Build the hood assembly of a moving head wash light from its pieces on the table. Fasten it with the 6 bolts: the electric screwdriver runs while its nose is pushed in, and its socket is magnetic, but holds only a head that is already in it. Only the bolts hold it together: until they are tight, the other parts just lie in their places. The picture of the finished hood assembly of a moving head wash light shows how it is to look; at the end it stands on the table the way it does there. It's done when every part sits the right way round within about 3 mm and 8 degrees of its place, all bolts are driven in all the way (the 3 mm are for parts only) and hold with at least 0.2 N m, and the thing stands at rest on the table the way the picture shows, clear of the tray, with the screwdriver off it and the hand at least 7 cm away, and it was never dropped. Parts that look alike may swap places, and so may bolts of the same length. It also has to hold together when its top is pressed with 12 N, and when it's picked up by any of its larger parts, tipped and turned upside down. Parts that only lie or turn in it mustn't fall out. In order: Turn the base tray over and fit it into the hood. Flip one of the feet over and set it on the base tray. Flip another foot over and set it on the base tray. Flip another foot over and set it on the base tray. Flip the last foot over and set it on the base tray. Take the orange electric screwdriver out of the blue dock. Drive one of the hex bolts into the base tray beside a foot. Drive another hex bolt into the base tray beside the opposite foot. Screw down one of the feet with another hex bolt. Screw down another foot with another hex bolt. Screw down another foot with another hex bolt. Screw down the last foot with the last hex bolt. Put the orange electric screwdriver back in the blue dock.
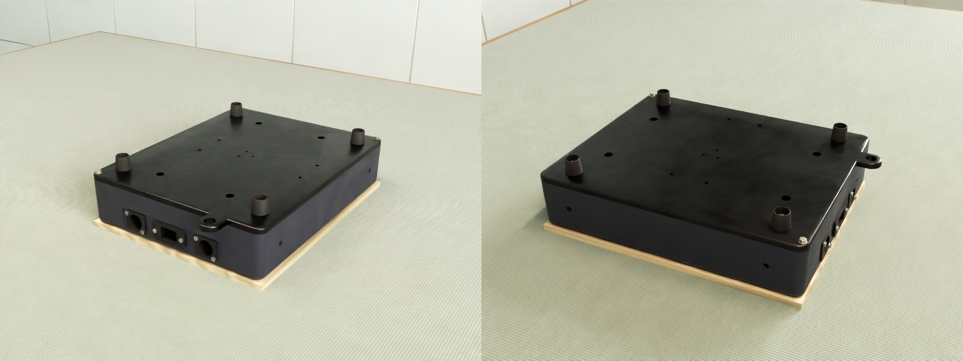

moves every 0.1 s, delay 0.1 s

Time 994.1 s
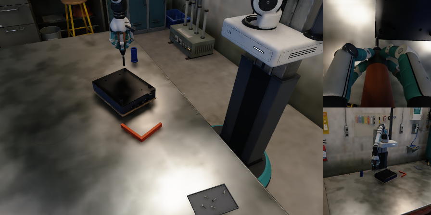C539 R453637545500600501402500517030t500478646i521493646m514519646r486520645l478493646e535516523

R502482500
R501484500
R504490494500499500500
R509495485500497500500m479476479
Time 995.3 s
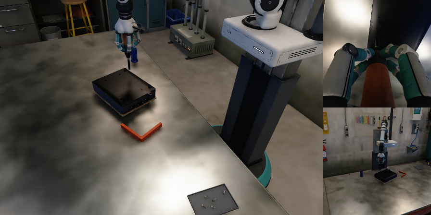C539 R465631520500600501400500500030t500478646i521493646m514519646r486520645l478493646e543502510

R524499452499490499500
R524498453499490499500
R524498453500490500500
R524499452500490500500
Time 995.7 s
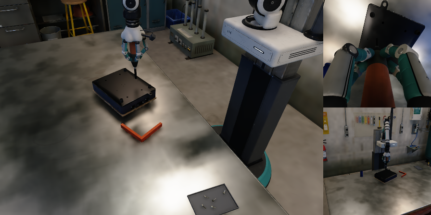C539 R475632500500600501401500485030t500478646i521493646m514519646r486520645l478493646e548497501

R523499452499490500500m478476479
R522499453499490500500
R522499454500490500500
R523499454500490500500
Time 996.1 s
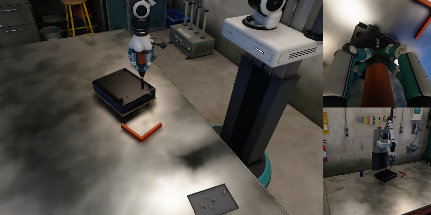C539 R483632481499600501404500472030t500478646i521493646m513519646r486520645l478493646e552495494

R524499454499490500500
R524499454499490500500
R525500454499489499500
R524501453499489499500
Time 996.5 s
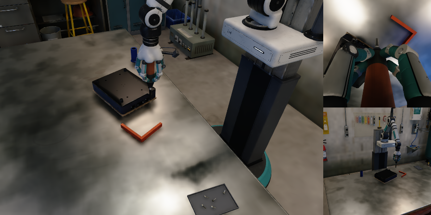C539 R494633459499600501410500456030t500478646i521493646m513519646r486520645l478493646e557494483

R524500453500490500500
R523499454500490500500t500520488
R523498454499490500500
R524499455499490500500
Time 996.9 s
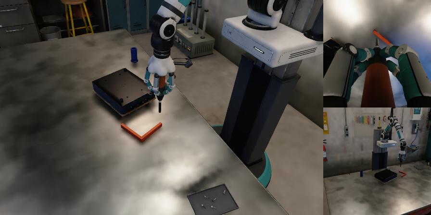C539 R504634438500600501418500443030t500478646i521493646m513519646r486520646l478493646e561494473

R524499454499490500500
R522499454499490499500
R521499453499490499500r522476479
R523500454499490500500
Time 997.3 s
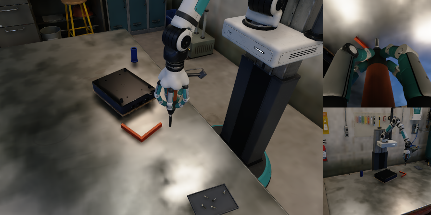C539 R513634420500600501426500433030t500478646i521493646m513519646r486520646l478493646e564496466

R525500454499490500500
R525500455500490500500
R524499455500490500500
R523499454499490500500
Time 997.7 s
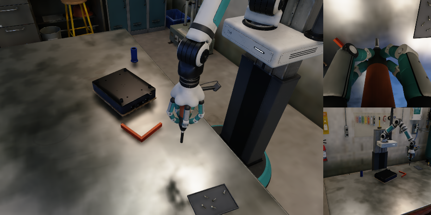C539 R523635400500600501437500422030t500478646i521493646m514519646r486520645l478493646e568500456

R523498453499490500500
R523498453499490500500
R523499453499489500500
R523500453499489500500i473510482
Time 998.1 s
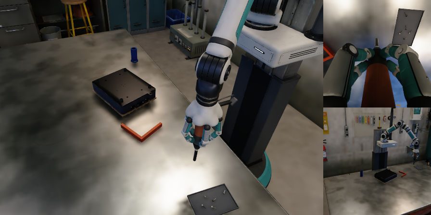C539 R533635379499600501449500414030t500478646i521493646m514519646r486520645l478493646e573506446

R523504455499489500500l529510481
R522512458499489500500r521476479
R518523468499490500500t500519489
R512533482499491500500
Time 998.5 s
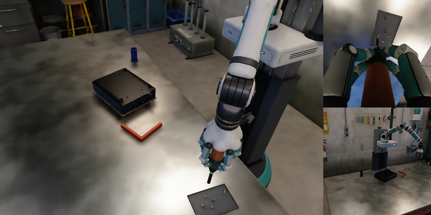C539 R544640358499600500466500406030t500479645i521492645m514519646r486520645l478493646e577520434

R506533493499494500500i474512482
R503523499
R501511501
R500503502500500500500
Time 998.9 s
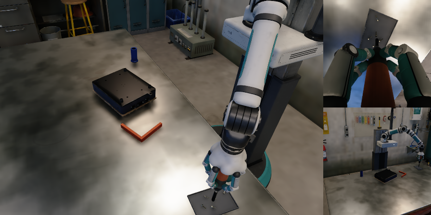C539 R546652354499600500472500404030t500479645i521493645m514519646r486520645l478493646e576527429

hold
hold
hold
hold
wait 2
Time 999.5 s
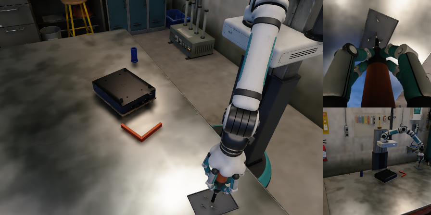C539 R546653354500600500473500404030t500479645i521493645m514519646r486520645l478493646e576528429

Ri474513483
Rr521475479
hold
Ri474513482r521476479
Rt500519490
hold
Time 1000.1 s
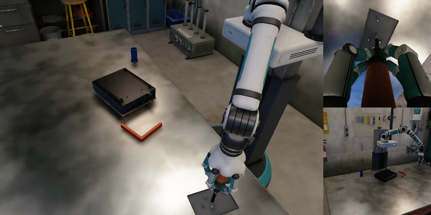C539 R546653354499600500473500404030t500479646i521493646m513520646r486520645l478493646e576528429

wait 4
Rr522476479
hold
hold
Rl528510481
hold
Rt500518489
hold
hold
Rt500518490
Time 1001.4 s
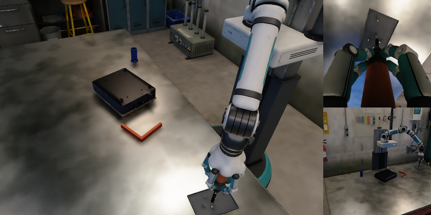C539 R546653354499600500473500404030t500479646i521493646m513520646r486520645l478493646e576528429

Ri475513482
Rl528511481
hold
Rm478475478
hold
hold
Rr522476478
Ri475514482
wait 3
Rt500517490
hold
hold
R502497502
R504497504
R505498506
R504499507l527511482
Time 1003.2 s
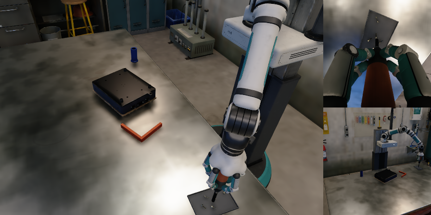C539 R547653355499600500473500404030t500479646i521493646m513520646r486520645l478493646e577526430

R503500505t500517491
R502501503
R501501501
R501501501
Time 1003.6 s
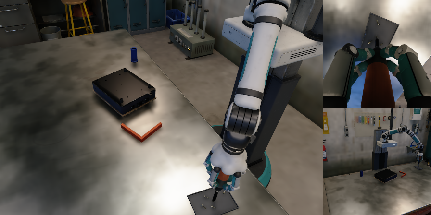C539 R548654356499600500473500404030t500479646i521493646m513520646r486520645l478493646e577526430

R501500501
Rr523476478
hold
hold
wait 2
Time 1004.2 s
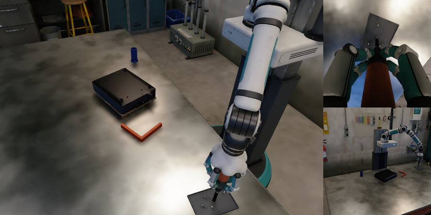C539 R548655356500600500473500404030t500479646i521493646m513520646r486520645l478493646e577527429

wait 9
Rt499516491
hold
hold
Ri475515482l527512482
hold
hold
hold
hold
R502498501500505500500t499516491
R505498501500514500500t499516491
R509498500499525500500t499516491
R512498499499534500500
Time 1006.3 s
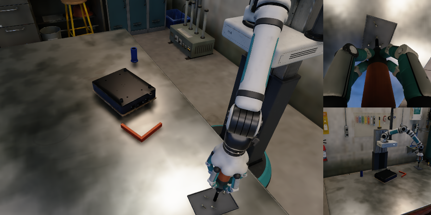C539 R550655356500600500454500411030t500479646i521493646m513520646r486520645l478493646e578526429

R513498499500540500500m478474477
R514497499500542500500
R515497499500542500500
R514498499500542500500
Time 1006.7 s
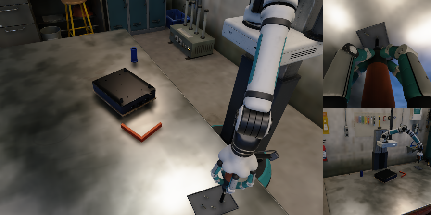C539 R555655355500600500412500453030t500479646i521493646m513520646r486520645l478493646e581525429

R514498499500542500500t499516492
R514497499500542500500t499516492
R513498499499536500500t499516492
R512498499499524500500t499516491r523476477
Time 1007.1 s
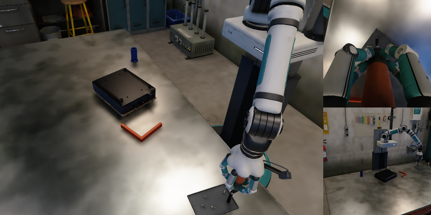C539 R561655354500600500400500510030t500478646i521493646m513520646r486520645l478493646e583525428

R510498500500513500500t499516491i476515482
Rt499516491
R502498502l526511483
hold
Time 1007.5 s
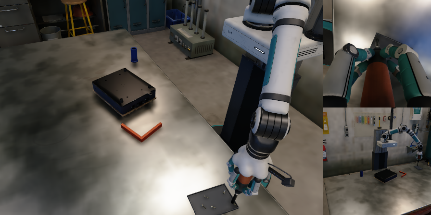C539 R564655353499600500402500521030t500478646i521493646m514519646r486520645l478493646e585525428

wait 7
Rt499516492
Rt499516492
hold
hold
hold
Rt499516491
Rt499516491
Rt499516491
Rt499516491
hold
hold
hold
hold
hold
hold
Ri476516482
hold
hold
Rl526512483
hold
hold
hold
hold
hold
R501498501500504500500
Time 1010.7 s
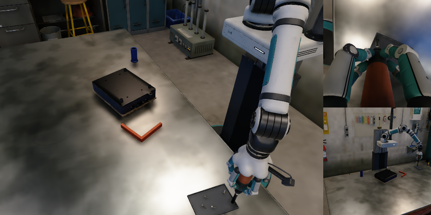C539 R564655353500600500402500521030t500479646i521494646m514520646r486520645l478493646e585525428

R502498500500512500500t499515492i476516483r524476477
R504498499500517500500t499515492
R505498499500514500500
R505498500499507500500t499515492
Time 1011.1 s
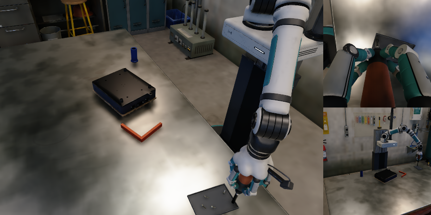C539 R564655353500600500406500535030t500479646i521494646m514520646r486520645l478494646e585525428

R504497500499503500500
R503496500i476516482
R502495500
R501493501
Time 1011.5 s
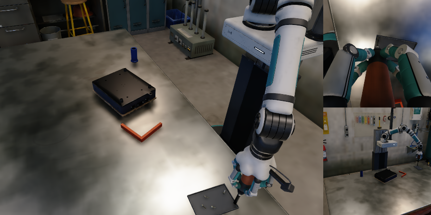C539 R566655352499600499409500542030t500478646i521493646m514519646r486520645l478494646e586525428

R500492502
R499492502500499499500t499515492
R496494503500499496500t499515492
R490496503499498493500t499515492l525511484
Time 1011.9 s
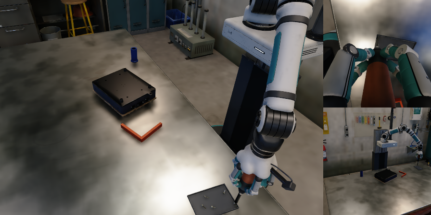C539 R566653353501600500409501541030t500479646i521493646m514519646r486520645l478494646e585523428

R484498506498497488500t499515492
R479499509495496484500t499515492
R474500512492495481500t499515492
R472502516489495480500t499515492
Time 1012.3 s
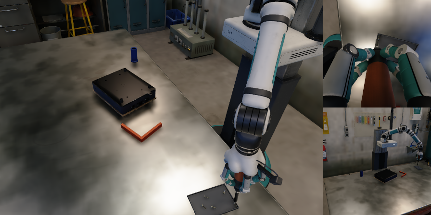C539 R559653355520598496409520536030t500479646i521494646m514519646r486520645l478494646e574526431

R472506519486496479500t499515492
R474509521483497480500t499515492
R477511524480499481500t499515492
R481513527478501483500t499515492i476516482
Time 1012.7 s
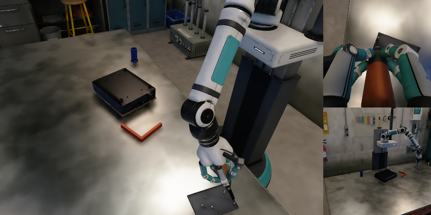C539 R548656362548585478418552523030t500479646i521494646m514520646r486520645l478494646e558532437

R486516529477504485500t499515492
R491517529475506488500t499515492
R496517530475508491500t499515492r523476478
R499517529476510495500t499515492m477474477
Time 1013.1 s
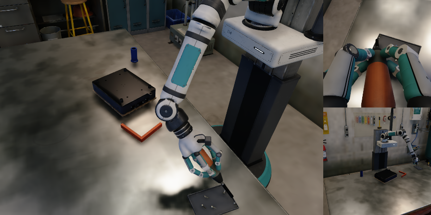C539 R543663373561561449432573505030t500479646i521494646m514520646r486521645l478494646e544541446

R504516525478511498500t499515492
R507515520482510500500t499515492i476515483l525512484
R506513512489507501500t499515492i476514483
R503510505495504501500t499515492r523475477l525513483
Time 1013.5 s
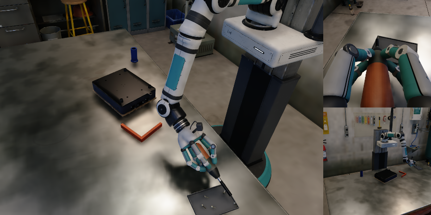C539 R544670381554541426434575494030t500479646i521495645m512520646r486521645l478493646e538549450

R502504502t499515492
Rt499515492m479473477
Rt499515492
Rt499515492i476513483l525514483
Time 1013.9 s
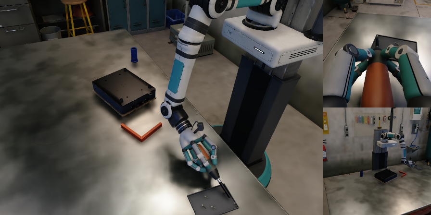C539 R545672382552539424434575493030t500479646i521495645m513520646r486521645l478493646e538551450

Rt499515492
Rt499515492
Rt499515492
Rt499515492
Rt499515492i476513484
Rt499515492l525514483
Rt499515492
Rt499515492
Rt499515492i476512484l525515483
Rt499515492
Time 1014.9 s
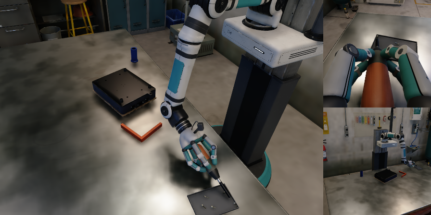C539 R545672382552539424434575493030t500479646i521495645m513520646r486521645l478494646e538550450

Rt499515492m479473477
Rt499515492
Rt499515492
Rt499515492
Rt499515492i477513484
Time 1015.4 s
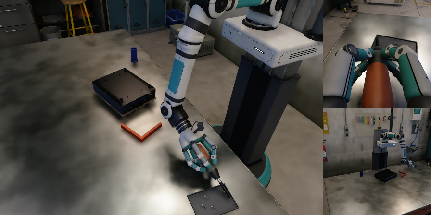C539 R545672382552539424434575493030t500479646i521495646m513520646r486521645l477494646e538550450

Rt499515492
Rt499515492r522474477
R500498501500500501500t499515492
Rt499515492
Rt499515492
Rt499515492
Rt499515492
Rt499515492
Rt499515492
Rt499515492
Rt499515492
Rt499515492
Rt499515492i477512484l526515482
Rt499515492m479473476
Rt499515492
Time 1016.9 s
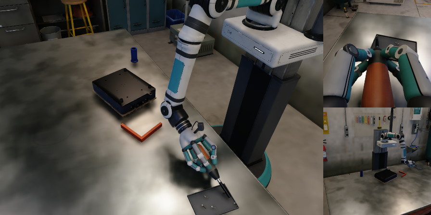C539 R545672381552540424433574493030t500479646i521495646m513520646r486521645l478494646e538550450

Rt499515492
Rt499515492
Rt499515492
Rt499515492r521473477
Rt499515492m478473476
Rt499515492
Rt499515492
Rt499515492
Rt499515492
Rt499514492l526514482
Rt499514492
Rt499514492
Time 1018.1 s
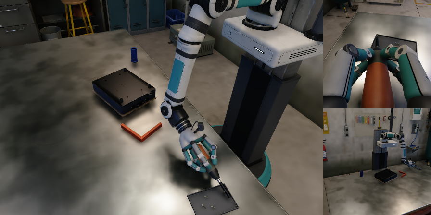C539 R545672381552540424433574493030t500479646i521495646m513520646r486521645l478494646e538550450

Rt499514492
Rt499514492i478513485
Rt499514492
R501498501t499514493
R503500499t499514493
R505502496t499514493
R505503495t499514492
